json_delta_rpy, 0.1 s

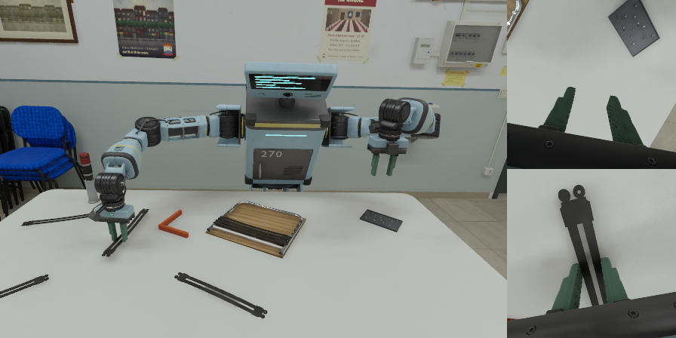R 491 -603 33, 1 0 -100, -11 -99 0, 27. L 441 298 274, 0 0 -100, -1 100 0, 44. Base. Camera 1350 -160 654, -92 2 -38, 1 100 2

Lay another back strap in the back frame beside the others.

{"right": {"position": {"x": -2.7, "y": 20.5, "z": 6.1}, "rotation": {"roll": -0.3, "pitch": 0.0, "yaw": 2.5}, "grip": 0.15}}
